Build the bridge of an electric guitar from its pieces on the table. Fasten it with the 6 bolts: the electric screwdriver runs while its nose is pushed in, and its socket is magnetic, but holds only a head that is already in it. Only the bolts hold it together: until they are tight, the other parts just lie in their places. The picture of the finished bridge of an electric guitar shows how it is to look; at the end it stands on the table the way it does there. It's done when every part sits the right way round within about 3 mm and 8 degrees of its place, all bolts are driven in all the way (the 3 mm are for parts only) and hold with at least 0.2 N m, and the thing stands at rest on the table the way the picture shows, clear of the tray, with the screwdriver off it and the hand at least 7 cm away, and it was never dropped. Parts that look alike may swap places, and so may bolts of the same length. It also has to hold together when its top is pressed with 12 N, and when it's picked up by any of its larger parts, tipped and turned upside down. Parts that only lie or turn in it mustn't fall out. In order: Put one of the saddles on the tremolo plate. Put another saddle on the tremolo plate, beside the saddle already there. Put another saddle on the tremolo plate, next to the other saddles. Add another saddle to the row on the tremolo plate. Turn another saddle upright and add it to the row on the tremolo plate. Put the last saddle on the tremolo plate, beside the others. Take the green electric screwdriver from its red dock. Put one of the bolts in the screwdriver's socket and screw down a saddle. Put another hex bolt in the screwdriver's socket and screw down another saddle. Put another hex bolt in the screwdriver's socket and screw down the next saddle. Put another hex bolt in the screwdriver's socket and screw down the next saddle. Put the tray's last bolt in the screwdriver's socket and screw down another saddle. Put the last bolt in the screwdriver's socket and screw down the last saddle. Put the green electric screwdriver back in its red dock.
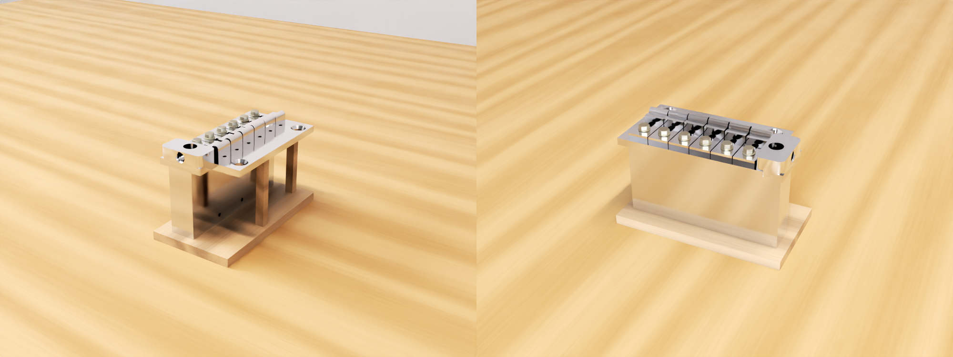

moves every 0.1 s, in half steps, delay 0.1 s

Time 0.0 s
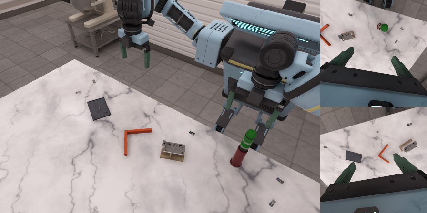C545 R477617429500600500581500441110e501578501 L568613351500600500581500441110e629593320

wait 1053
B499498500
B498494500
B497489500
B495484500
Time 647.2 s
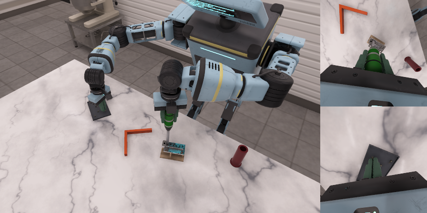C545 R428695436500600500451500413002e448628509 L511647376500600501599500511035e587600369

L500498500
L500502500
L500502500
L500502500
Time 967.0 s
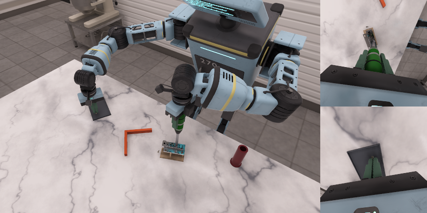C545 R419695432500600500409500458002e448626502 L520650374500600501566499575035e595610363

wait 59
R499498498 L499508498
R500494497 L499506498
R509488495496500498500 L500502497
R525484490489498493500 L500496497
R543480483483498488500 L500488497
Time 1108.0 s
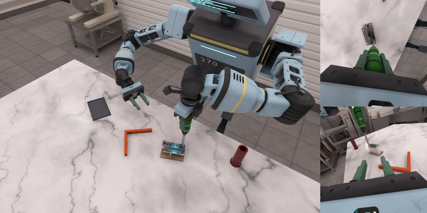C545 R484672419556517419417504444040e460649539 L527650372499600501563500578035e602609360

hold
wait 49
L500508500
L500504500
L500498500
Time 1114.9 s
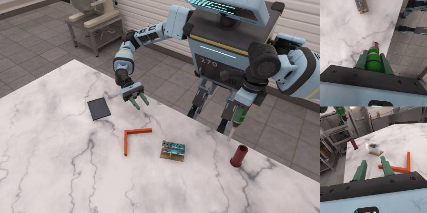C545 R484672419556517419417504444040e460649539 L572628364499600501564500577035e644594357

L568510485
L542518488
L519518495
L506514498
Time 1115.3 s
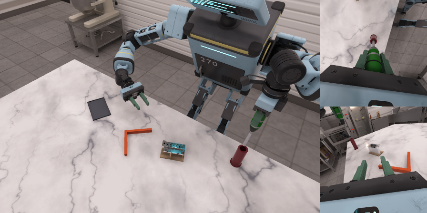C545 R484672419556517419417504444040e460649539 L585631361499600501564500577035e659597360

L502506499
L502502499
hold
hold
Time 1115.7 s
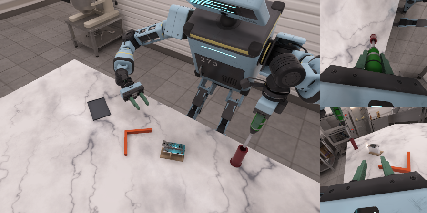C545 R484672419556517419417504444040e460649539 L585633361499600501564500577035e660599360

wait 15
L500502500
L500508500
L500518500
L501528502
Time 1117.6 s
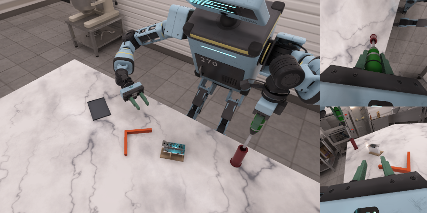C545 R484672419556517419417504444040e460649539 L585634361499600501564500577035e660599360

L501542502
L500554500
L498562501e507518499
L498564504
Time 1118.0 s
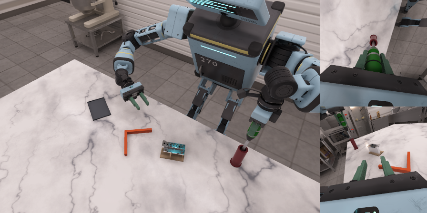C545 R484672419556517419417504444040e460649539 L585645361499600501564500577035e661603359

L500560503
L502556499
L500540500
L500526503
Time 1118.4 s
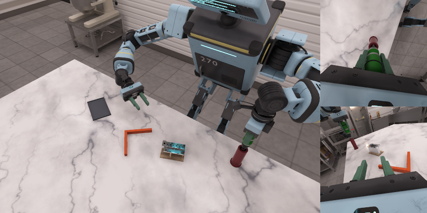C545 R484672419556517419417504444040e461649539 L585658361499600501564500577035e663608359

L500512503
hold
hold
hold
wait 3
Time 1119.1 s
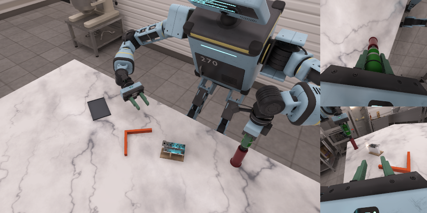C545 R484672419556517419417504444040e460649539 L585660361499600501564500577035e663609359

hold
L500498500
hold
L500502497
L499504496
L497504497
L499502498
L500502500
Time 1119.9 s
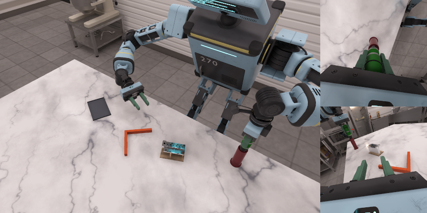C545 R484672419556517419417504444040e460649539 L585661361499600501564500577035e662610359

L500498500
hold
hold
hold
hold
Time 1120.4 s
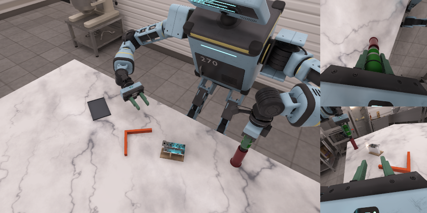C545 R484672419556517419417504444040e460649539 L585661361499600501564500577035e662610359

hold
L500500500500500500525
hold
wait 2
L500500500
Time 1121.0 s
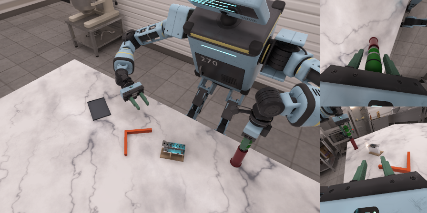C545 R484672419556517419417504444040e460649539 L585661361499600501564500577060e662610359

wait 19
L500496500
L500486500
L500472500
L498454501
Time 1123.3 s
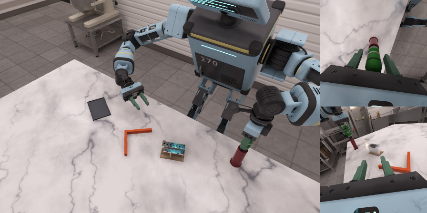C545 R484672419556517419417504444040e460649539 L585659361499600501564500577060e662609359

L497438500
L499428498
L502428499
L502436499
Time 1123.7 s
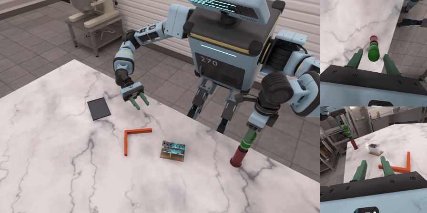C545 R484672419556517419417504444040e460649539 L585648361499600501564500577060e661605359

L500452500
L500472500499500498500e496482501
L501488502
L501496502
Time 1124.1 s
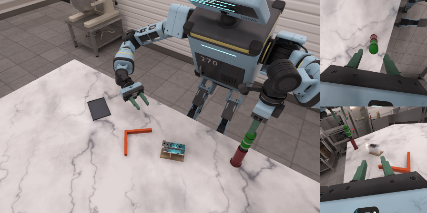C545 R483672419556517419417504444040e461649539 L585637361499600500564500577060e660601359

hold
hold
hold
hold
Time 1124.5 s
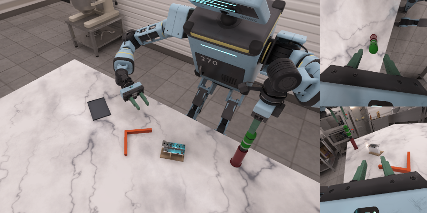C545 R484672419556517419417504444040e461649539 L585636361500600500564500577060e660600359

hold
hold
hold
hold
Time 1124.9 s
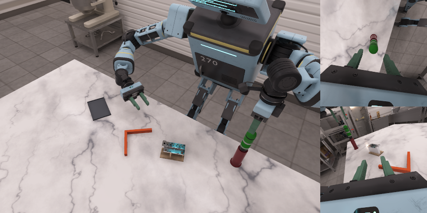C545 R484672419556517419417504444040e461649539 L585636361500600500564500577060e660600359

done
